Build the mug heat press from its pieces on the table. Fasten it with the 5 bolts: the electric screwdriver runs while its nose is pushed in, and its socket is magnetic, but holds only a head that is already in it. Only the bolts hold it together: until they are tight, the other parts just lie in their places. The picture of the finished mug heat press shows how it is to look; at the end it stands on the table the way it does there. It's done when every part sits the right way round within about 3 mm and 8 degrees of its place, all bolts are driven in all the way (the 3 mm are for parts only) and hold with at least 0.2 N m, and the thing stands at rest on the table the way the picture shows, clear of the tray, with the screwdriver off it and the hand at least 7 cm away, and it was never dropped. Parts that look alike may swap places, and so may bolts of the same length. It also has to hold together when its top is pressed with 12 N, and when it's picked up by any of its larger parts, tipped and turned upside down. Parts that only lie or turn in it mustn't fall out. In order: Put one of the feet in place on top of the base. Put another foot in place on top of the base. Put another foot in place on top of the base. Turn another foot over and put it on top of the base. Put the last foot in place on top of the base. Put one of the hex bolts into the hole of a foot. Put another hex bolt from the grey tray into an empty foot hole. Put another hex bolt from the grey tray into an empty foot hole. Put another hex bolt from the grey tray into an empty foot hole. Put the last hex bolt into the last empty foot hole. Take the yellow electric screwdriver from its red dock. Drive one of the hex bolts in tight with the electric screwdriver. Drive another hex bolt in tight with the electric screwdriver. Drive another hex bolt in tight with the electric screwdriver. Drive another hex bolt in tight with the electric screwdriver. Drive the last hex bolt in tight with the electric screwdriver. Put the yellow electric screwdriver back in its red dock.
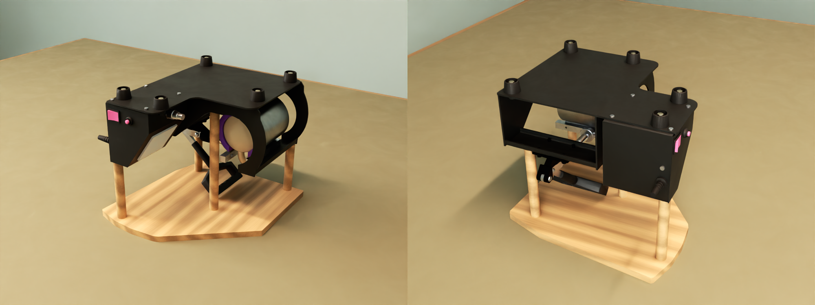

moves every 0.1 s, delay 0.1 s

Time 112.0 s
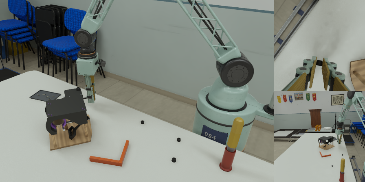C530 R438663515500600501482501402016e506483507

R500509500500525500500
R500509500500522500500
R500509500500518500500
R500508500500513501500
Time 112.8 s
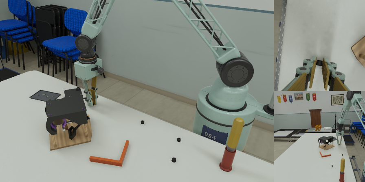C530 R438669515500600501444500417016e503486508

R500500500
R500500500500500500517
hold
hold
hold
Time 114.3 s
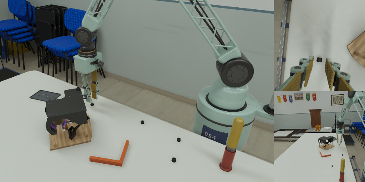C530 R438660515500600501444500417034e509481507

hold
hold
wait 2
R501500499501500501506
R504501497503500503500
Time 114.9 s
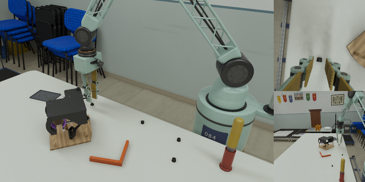C530 R438660515500600501444500417034e508481507

R507501495504500506503
R507501496506500508500
R505500497506500509500
R503500497505500507500
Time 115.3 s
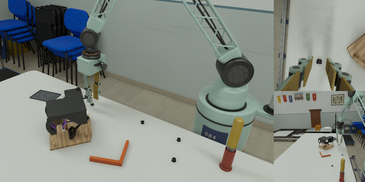C530 R440661514491599507444501417038e513477503

R503500498
R501501499501500501500
R500500500
hold
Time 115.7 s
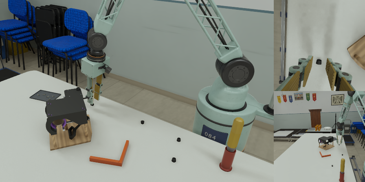C530 R441661513485598510444500417038e514476501

hold
hold
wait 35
R499504500500500500491
R498510501
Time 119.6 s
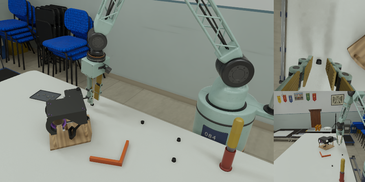C530 R441661513486598510444500417038e513476501

R498515502500500500490
R499516502
R499513501
R500508500
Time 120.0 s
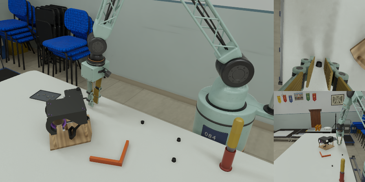C530 R440668514486598510444501417028e509480502

R500504500
R500502500
R500502500
hold
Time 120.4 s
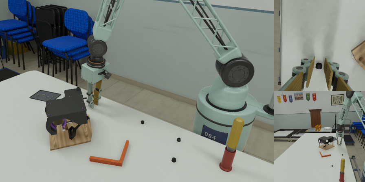C530 R440669513486598510444500417028e508481502

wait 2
R500500500500500500490
R500500500500500500490
R500500500500500500490
R500500500500500500492
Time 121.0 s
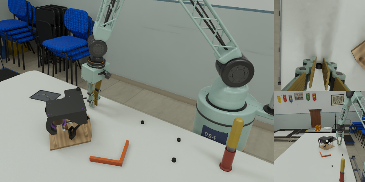C530 R440669513486598510444500417018e508481502

hold
hold
hold
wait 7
R500500501499500498500
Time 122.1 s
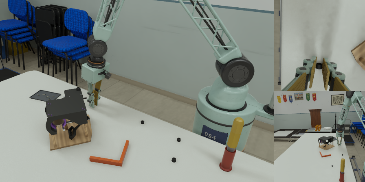C530 R440669513486598510444500417017e508481502

R499498502497500495500
R498497502494500491500
R498497502490500486500
R497497501486500481500
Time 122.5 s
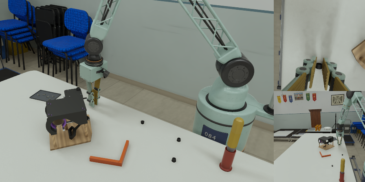C530 R440668514495600505444501417017e505483506

R496498501484500478500
R494499502483500477500
R494500503483500477500
R495501503483501477500
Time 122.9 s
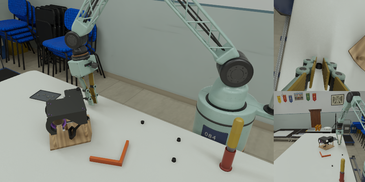C530 R438666515525596485444502417017e491499517

R496502503484501478500
R496502504484500478500
R497502503484500479500
R497504503485501479500
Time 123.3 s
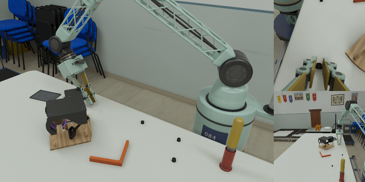C530 R436666516552578467445501417017e475523527

R497505503486501480500
R497506502487500481500
R499506501488500483500
R500505501492501488500
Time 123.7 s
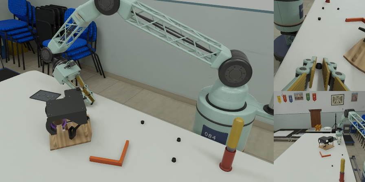C530 R434667517570556455445501417017e464549534

R500503501496501494517
hold
hold
hold
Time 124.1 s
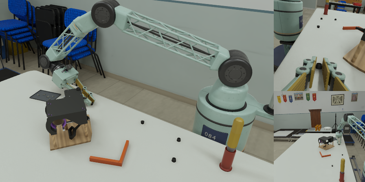C530 R434668518573547451444501417026e462555535

hold
hold
hold
R501499500501500503500
R501499499504500507500
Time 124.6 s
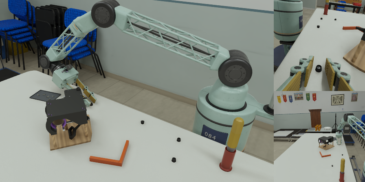C530 R434669518573548451444501417034e462554535

R502497499509500512500
R501497499512500517500
R501496499514500520500
R500498500515500521500
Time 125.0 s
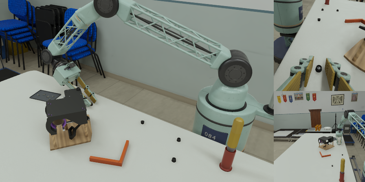C530 R435668517563565458444501417034e470533531

R500498499515499521500
R500497499516499523500
R501498499517500524500
R500499501517500524500
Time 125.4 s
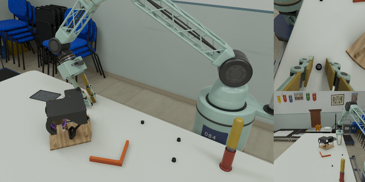C530 R436668517538589474443500418034e486505521

R500502500517499522500
R500500500517499522500
R499501499513500517500
R500500499509500512500
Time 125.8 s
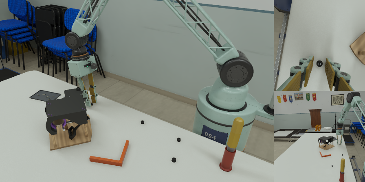C530 R436669517508600495444500417034e500488511

hold
hold
hold
hold
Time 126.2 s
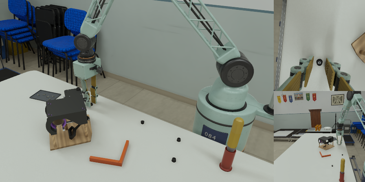C530 R436669517500600501443500417034e502486509

hold
hold
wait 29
R500501500
hold
